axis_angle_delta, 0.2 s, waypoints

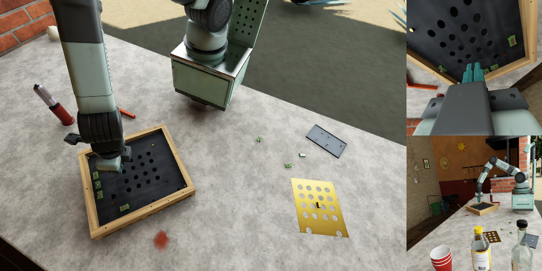R 508 -70 106, 10 -15 -98, 86 50 1, 6. Camera 604 231 644, -51 -19 -84, -44 89 6

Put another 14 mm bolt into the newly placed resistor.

position: 2.1 -4.1 -0.9; rotation: 0.15 0.19 0.97 6.7; gripper: 0.0
